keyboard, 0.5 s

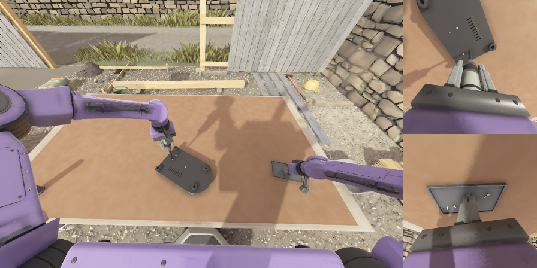R 463 698 315, 2 94 34, -100 0 7, 2. L -161 538 380, 0 100 0, -95 0 -32, 34. Base. Camera 717, 0 77 64, 100 0 0

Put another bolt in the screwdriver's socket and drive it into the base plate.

R> x2 L> x24
